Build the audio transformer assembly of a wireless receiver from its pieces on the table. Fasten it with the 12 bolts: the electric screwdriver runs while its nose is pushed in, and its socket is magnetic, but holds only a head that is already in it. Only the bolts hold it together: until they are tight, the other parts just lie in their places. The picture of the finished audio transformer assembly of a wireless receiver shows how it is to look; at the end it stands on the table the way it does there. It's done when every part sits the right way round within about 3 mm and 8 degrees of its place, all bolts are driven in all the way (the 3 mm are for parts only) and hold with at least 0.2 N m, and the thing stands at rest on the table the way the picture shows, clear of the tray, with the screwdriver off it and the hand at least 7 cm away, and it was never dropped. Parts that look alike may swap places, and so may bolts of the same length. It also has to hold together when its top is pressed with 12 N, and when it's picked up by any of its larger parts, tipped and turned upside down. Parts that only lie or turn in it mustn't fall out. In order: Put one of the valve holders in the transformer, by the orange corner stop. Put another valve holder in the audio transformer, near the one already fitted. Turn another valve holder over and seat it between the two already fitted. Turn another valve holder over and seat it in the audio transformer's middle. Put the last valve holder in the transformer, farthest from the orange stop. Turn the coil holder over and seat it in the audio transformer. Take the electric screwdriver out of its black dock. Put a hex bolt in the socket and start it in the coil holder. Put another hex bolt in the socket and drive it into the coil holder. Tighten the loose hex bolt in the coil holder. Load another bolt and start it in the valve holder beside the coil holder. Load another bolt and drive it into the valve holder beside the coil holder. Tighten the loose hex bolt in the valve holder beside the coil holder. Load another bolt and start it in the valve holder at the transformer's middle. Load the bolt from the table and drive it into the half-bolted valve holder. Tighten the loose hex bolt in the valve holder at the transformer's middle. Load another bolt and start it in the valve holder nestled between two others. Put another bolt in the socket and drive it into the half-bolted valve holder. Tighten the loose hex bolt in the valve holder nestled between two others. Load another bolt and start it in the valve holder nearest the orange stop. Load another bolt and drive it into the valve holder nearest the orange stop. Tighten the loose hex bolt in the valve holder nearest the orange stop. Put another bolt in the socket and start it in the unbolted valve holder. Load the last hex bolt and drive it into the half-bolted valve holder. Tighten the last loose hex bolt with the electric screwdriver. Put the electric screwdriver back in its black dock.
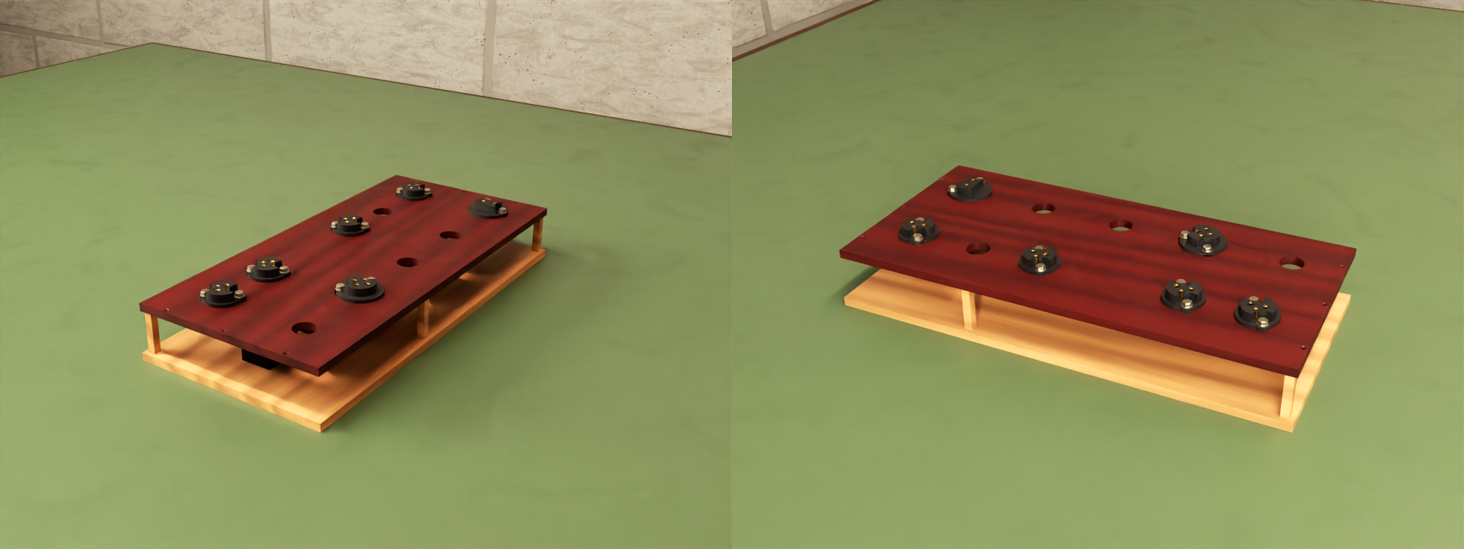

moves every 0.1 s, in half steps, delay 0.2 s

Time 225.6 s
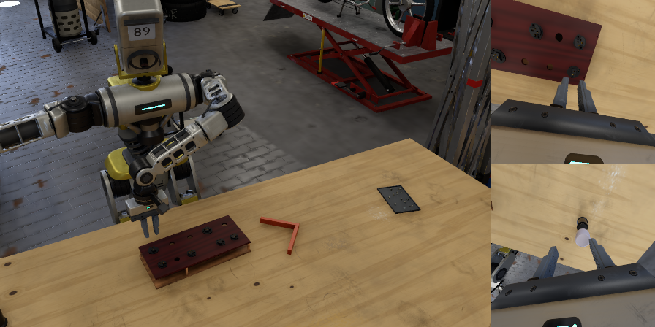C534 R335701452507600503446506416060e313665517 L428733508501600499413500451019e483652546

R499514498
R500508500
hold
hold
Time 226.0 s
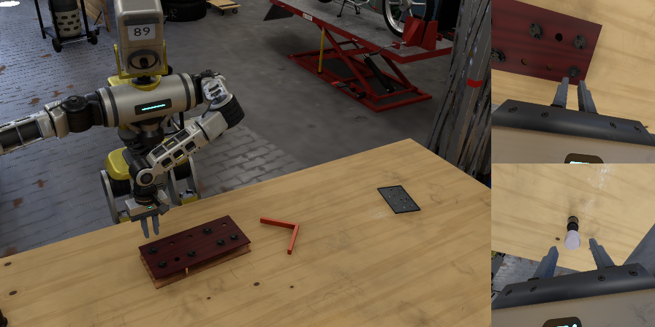C534 R333705449500600500446500416060e313666517 L428733508501600499413500451019e483652546

hold
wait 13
R500504500
R498512501
R498526501
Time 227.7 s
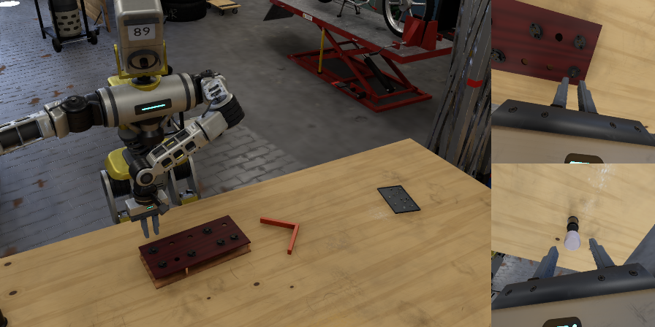C534 R333705449500600500446500416060e313666517 L428733508501600499413500451019e483652546

R501542502
R503554501
R503558501
R503554501
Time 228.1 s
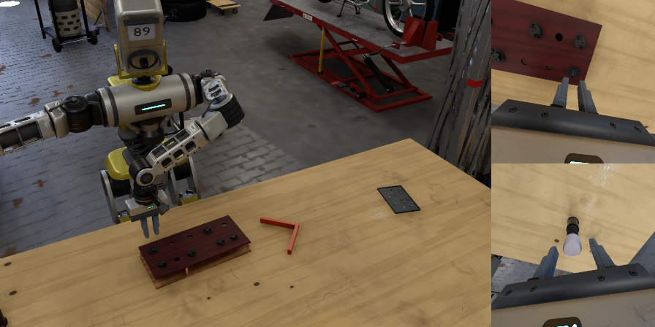C534 R333712449500600500446500416060e313667517 L428733508501600499413500451019e483652546

R503544501
R501532502
R501520502
R498510501
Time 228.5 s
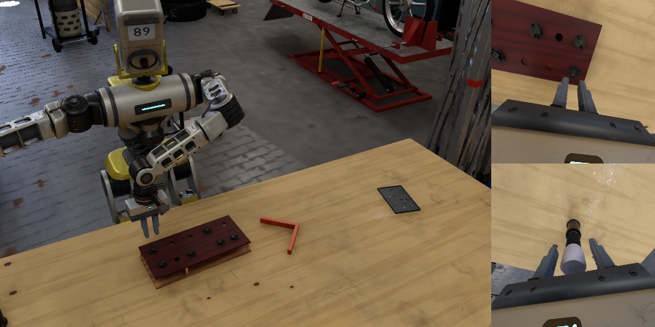C534 R334723449500600500446500416060e312668518 L428733508501600499413500451019e483652546

hold
hold
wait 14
R500500500500500500460
R500500500500500500460
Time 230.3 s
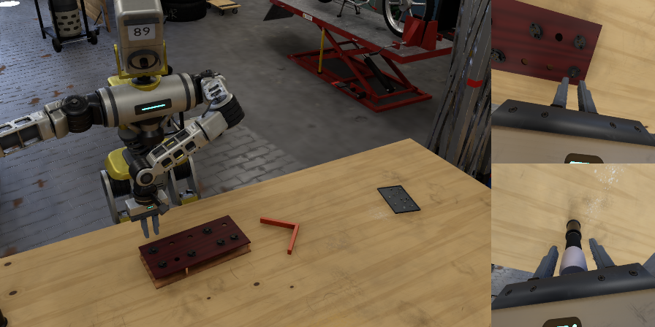C534 R333725450500600500446500416060e312669518 L428733508501600499413500451019e483652546

R500500500500500500460
R501500502500500500465
hold
hold
R500498500
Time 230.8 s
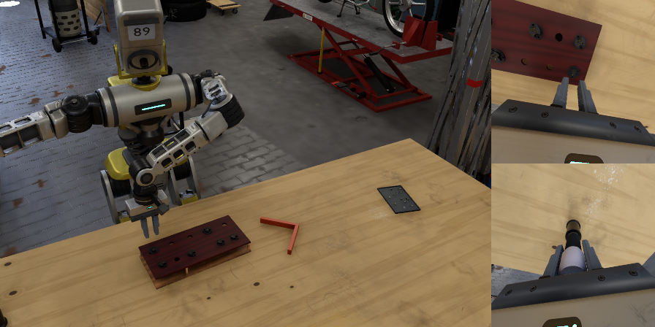C534 R333725450500600500446500416035e312669518 L428733508501600499413500451019e483652546

R500494500
R500484500
R500470500
R500454500
R502444499
R502436499
